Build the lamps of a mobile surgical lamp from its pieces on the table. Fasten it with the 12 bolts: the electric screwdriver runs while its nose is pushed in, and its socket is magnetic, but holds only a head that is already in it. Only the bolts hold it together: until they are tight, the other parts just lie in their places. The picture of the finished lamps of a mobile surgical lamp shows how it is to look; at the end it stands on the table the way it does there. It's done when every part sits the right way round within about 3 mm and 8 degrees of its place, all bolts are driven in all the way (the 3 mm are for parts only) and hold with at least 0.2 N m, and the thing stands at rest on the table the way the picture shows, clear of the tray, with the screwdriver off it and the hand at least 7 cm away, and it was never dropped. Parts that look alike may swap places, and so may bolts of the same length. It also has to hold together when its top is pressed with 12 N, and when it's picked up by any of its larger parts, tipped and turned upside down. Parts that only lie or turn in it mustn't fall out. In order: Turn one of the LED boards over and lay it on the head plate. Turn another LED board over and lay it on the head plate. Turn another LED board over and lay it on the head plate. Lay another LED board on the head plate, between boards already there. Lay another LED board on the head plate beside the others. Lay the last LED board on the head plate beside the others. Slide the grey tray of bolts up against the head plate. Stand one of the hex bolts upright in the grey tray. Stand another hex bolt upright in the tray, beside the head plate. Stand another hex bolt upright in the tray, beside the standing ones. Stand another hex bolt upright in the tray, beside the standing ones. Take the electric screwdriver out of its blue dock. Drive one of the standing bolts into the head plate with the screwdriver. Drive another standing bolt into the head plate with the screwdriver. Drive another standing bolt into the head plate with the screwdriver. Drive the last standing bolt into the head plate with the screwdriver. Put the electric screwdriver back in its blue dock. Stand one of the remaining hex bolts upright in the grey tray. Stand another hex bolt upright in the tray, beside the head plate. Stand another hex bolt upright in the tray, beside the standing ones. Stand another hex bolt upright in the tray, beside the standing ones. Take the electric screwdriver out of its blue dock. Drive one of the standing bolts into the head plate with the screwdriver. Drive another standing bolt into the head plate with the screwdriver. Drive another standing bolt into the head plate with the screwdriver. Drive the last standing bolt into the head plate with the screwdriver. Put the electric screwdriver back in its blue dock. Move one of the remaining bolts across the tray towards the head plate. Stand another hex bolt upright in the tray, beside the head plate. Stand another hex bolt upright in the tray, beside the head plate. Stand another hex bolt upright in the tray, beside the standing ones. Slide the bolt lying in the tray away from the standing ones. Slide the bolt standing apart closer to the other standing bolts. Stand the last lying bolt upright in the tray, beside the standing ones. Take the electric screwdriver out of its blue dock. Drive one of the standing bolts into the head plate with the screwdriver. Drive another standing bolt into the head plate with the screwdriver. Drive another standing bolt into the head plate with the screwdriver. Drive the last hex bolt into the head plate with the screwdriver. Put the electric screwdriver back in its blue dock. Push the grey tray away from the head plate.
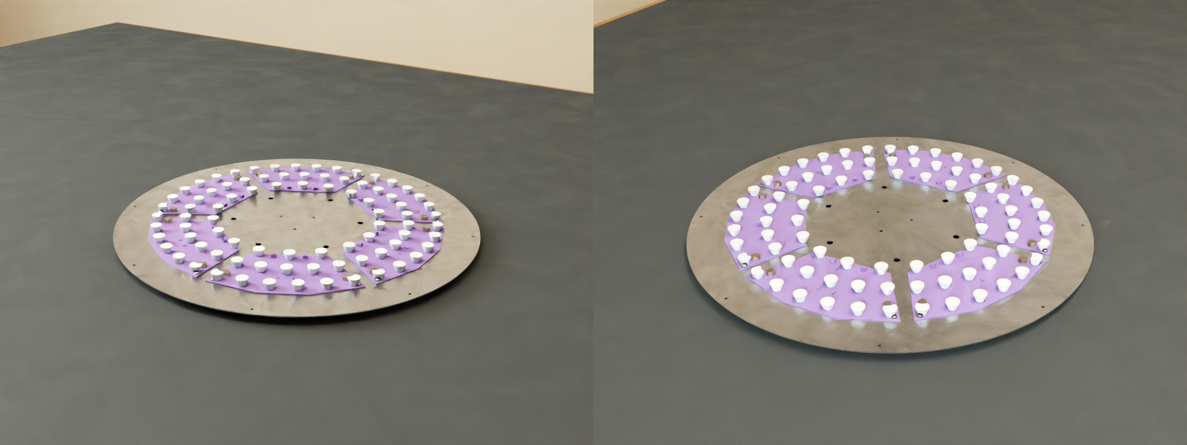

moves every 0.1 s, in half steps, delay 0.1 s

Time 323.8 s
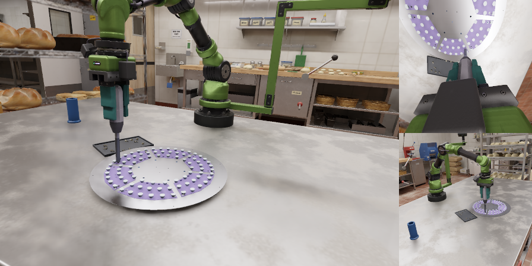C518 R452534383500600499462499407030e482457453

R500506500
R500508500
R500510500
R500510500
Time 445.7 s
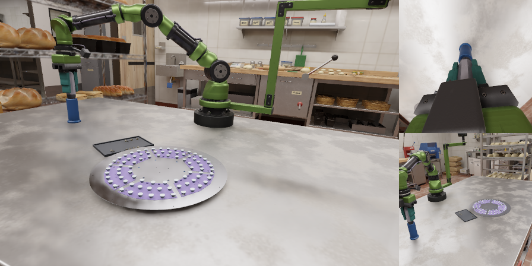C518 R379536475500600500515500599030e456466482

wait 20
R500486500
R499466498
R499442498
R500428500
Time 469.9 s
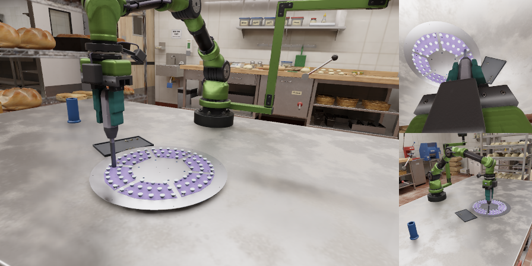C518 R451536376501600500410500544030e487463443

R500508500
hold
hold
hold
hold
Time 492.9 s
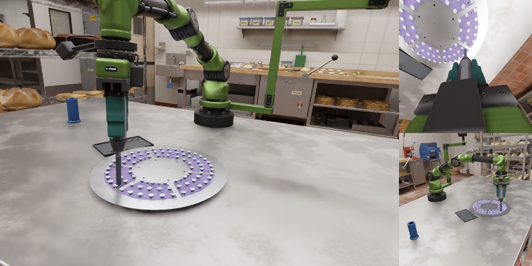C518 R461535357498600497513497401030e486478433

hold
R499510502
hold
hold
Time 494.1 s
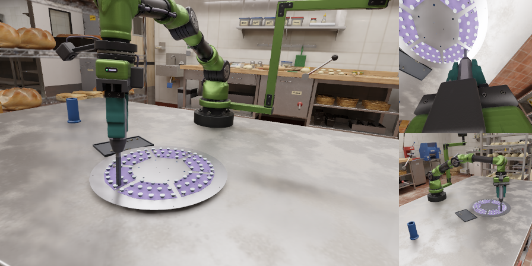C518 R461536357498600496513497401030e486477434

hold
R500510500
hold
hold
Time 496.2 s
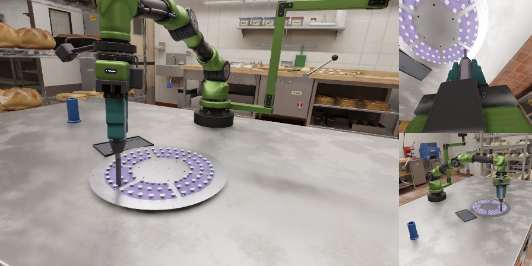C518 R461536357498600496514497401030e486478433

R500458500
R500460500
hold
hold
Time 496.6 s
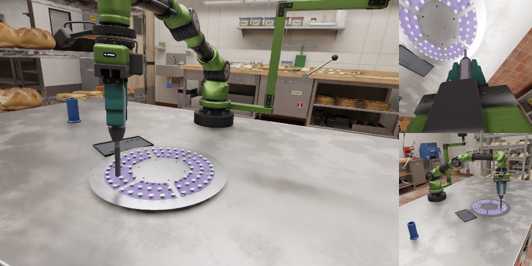C518 R461530357498600497513497401030e487478433

hold
R500498500
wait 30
R497498511499506498500
R495498526499514496500
R488498549500524494500
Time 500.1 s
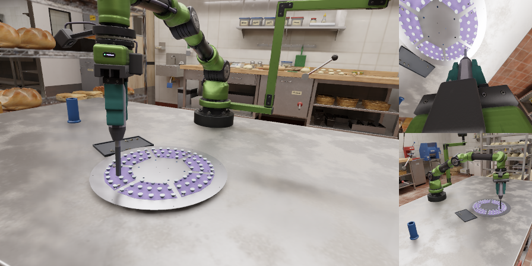C518 R461530359499600497510497401030e487477433

R485498568502536491500
R483498583501544489500
R481498590501546489500
R479496591501548487500
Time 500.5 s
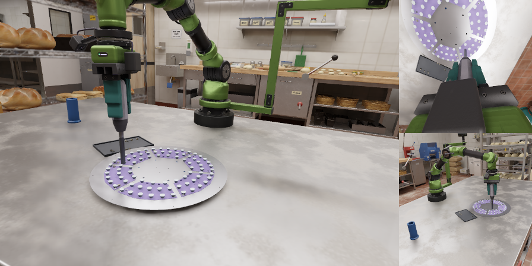C518 R457530374505600497482497402030e483463446

R481496590499548488500
R481496592497548488500
R479498591497548488500
R480502586497546488500
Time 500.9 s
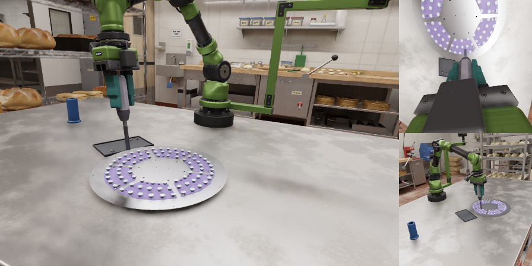C518 R452530397512599491444499417030e483449466

R482504579495542491500
R488512557497530495500
R497520526499516496500
R500518506
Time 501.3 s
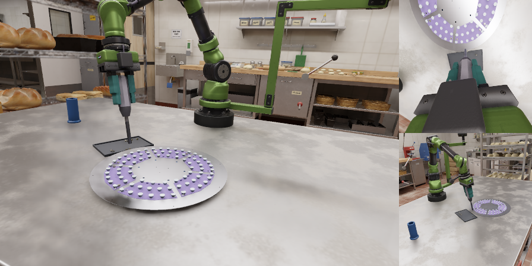C518 R450533409514598485426500433030e485444474

R500508500
hold
hold
hold
hold
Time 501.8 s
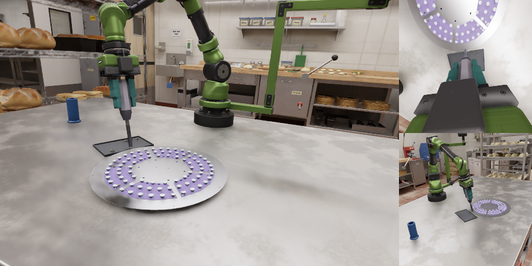C518 R450534409514598485426501433030e484445473

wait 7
R497500503
R493502506
R492502508
R495502505
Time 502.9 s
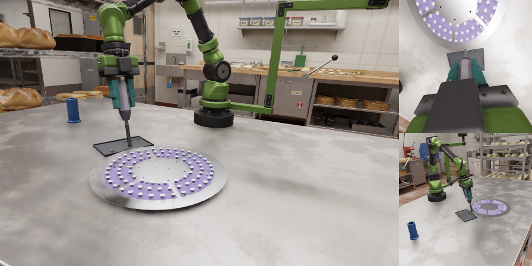C518 R449534409514598485426501433030e484445473

R499502502
R500504500
R502504499
R502502501
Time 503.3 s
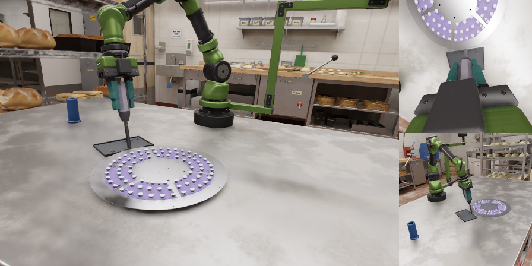C518 R448535410514598485426501433030e483445474

R500502500
R500502500
R500498500
hold
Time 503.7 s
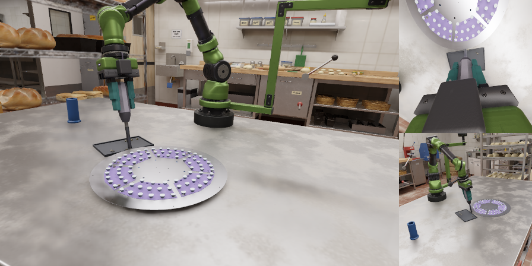C518 R449536410515598485426501433030e483445473

hold
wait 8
R499500498
R497500497
R497502497
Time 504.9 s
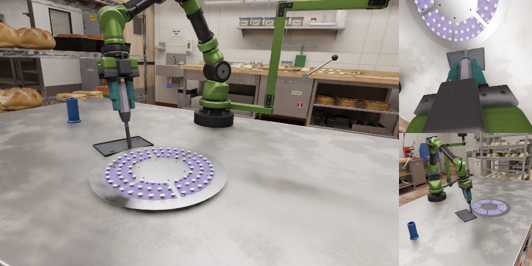C518 R449536410515598485426501433030e483445473

R498502501
R499502502499502502500
R499502504
R501502504501500502500
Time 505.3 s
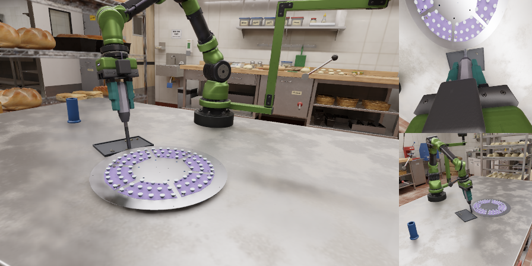C518 R448536410514598484426500433030e483445474

R503502503
R504500501
R504500499
R503500497
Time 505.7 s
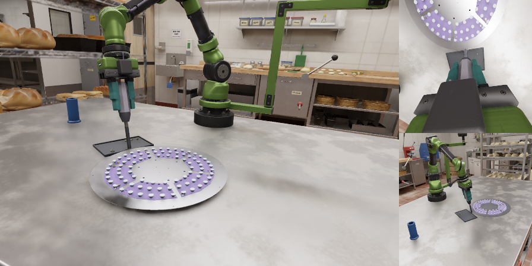C518 R449536410514598484426499433030e484445474

R501500496
R499500496
R495500497
hold
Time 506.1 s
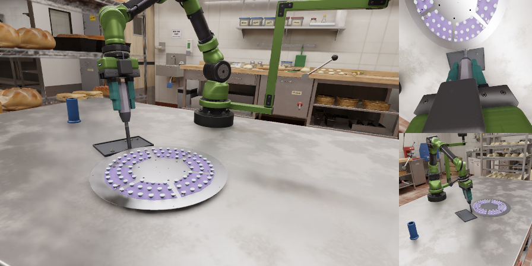C518 R449536409514598485426501433030e483445473

R496502501
hold
R501500502
hold
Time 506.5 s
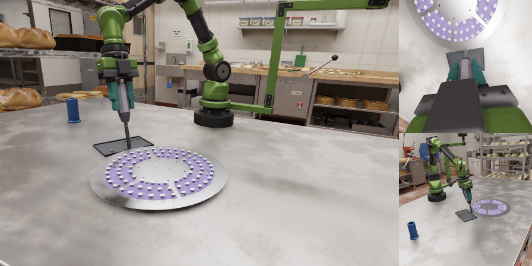C518 R448536410515598485426501433030e483445473

hold
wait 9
R500504500
R502510499
R502510499
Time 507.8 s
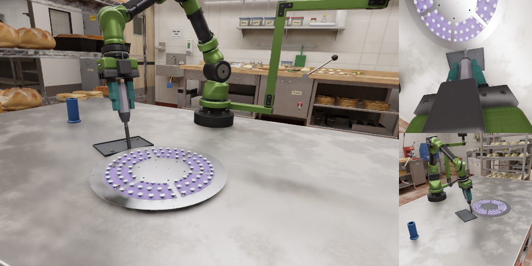C518 R449536410514598485426500433030e483445474

hold
hold
hold
R501494502
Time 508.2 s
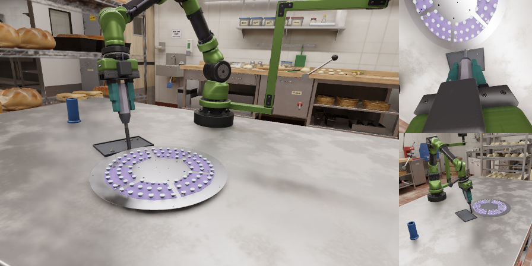C518 R449536410514598484426500433030e483445473

R501478504
R502466499
R506464492
R508476492
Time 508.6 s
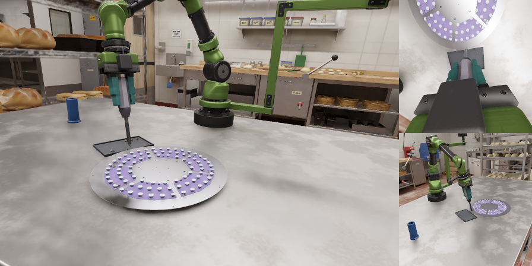C518 R449532410514598485426500433030e485444474

hold
hold
hold
hold
hold
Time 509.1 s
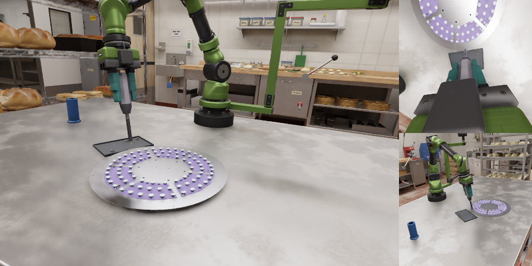C518 R450530409514598485426500433030e486443474

hold
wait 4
R506498498500504500500
R521498494501514502500
R544498488503528505500
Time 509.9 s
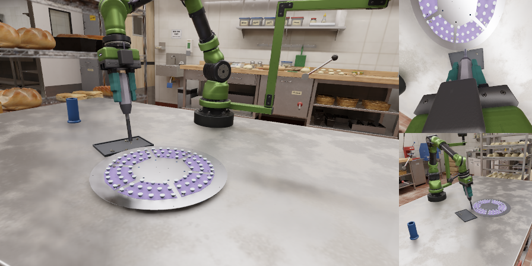C518 R450530409514598485425500434030e486443474

R570498481508544506500
R585496477509554504500
R595498475511560503500
R599498475513562503500
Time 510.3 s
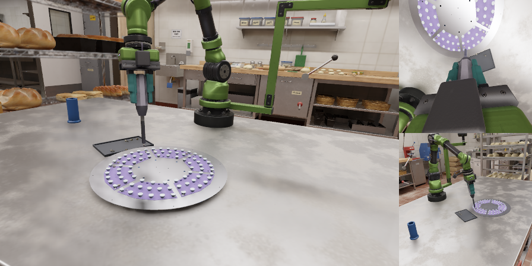C518 R464530405505599486409499459030e496440474

R599496474513562501500
R595496475512562499500
R589496476512560499500
R575502480510552497500
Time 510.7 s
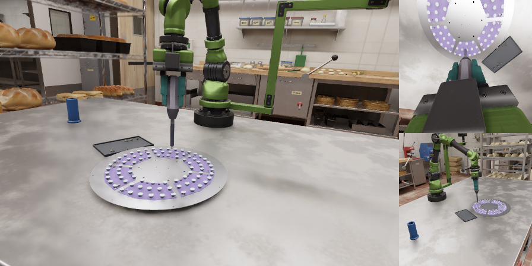C518 R485529400500600495400500504030e504439470

R548512487506534498500
R525518493502516499500
hold
R502502499
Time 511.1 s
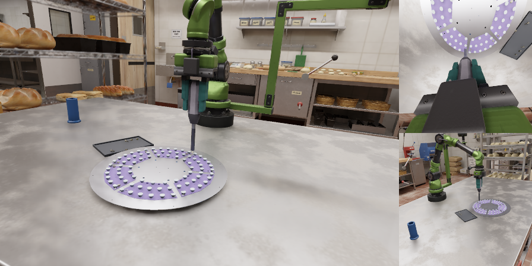C518 R497532396500600501405500530030e506440465

hold
hold
hold
hold
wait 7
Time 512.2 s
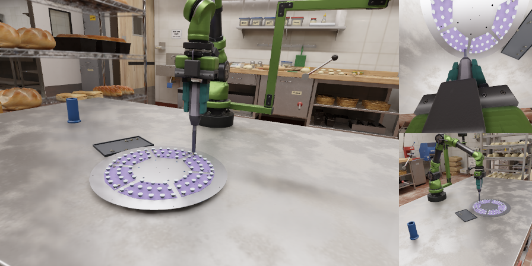C518 R497532396500600501405500531030e506440465

R500490500
R501482502
R501478502
R500482500
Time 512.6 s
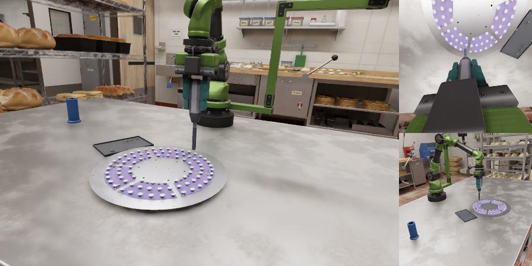C518 R497530397500600501405500531030e507440466

R500490500
hold
hold
R500498500
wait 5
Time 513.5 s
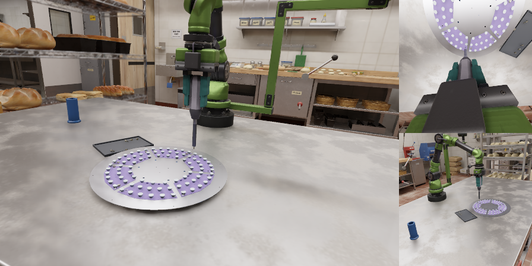C518 R497528397500600501405500531030e507440467

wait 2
R500502500
R498506501
R498510501
R498512501
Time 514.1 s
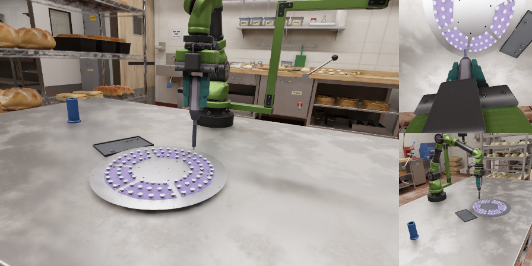C518 R497529397500600501405500531030e507440467

R500512500
R500510500
R500508500
R500508500
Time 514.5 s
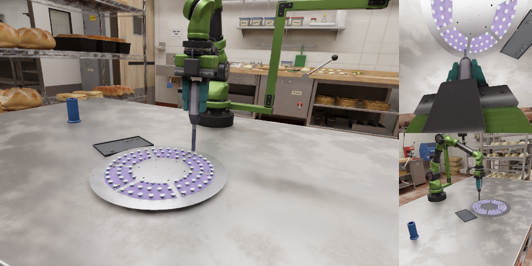C518 R497532397500600501405500531030e507440466

R499508498
R499506498
R500506500
R500498500
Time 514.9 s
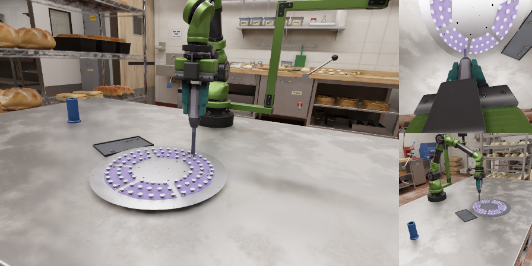C518 R497534396500600501405500531030e506441465

hold
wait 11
R500496500
R502494499
R502494499
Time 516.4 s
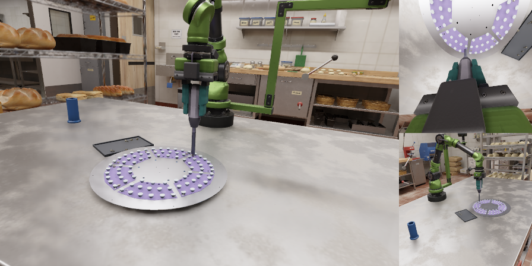C518 R497533396500600501405500531030e506441465

hold
R500500500
R500502500
R500506500
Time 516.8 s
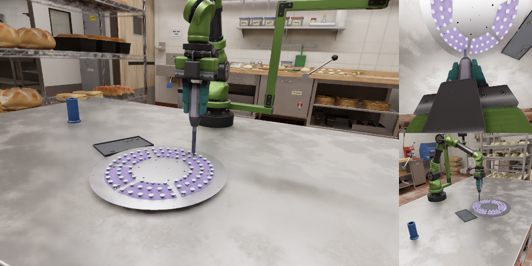C518 R497533396500600501405500531030e506441465

R500506500
R500498500
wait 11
R500496500
R500494500
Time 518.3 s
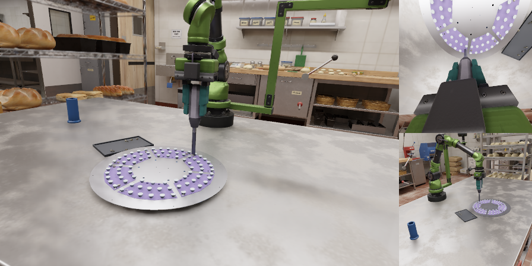C518 R497533396500600501405500531030e506441465

R500494500
hold
R500502500
R500504500
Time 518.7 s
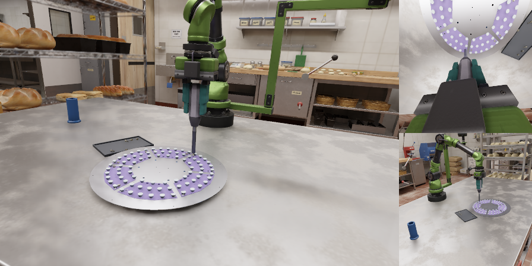C518 R497533396500600501405500531030e506441465

R501506502
R501506502
hold
hold
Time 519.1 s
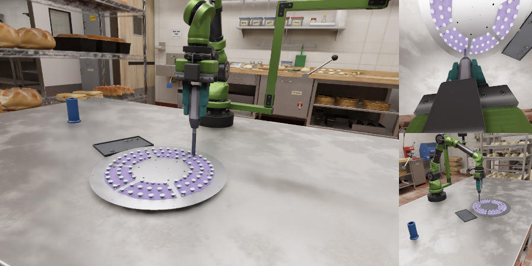C518 R497534397500600501405500531030e506441465

R500502500
R500504500
R500504500
R500498500
hold
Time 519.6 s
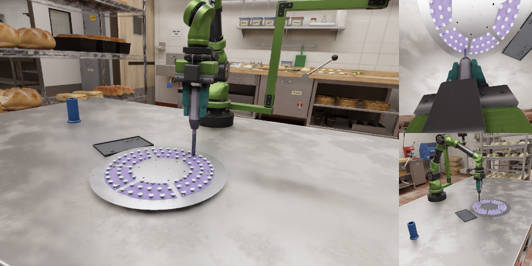C518 R497534397500600501405500531030e506441464

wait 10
R499500498
R499502496
R501502498
R502502501
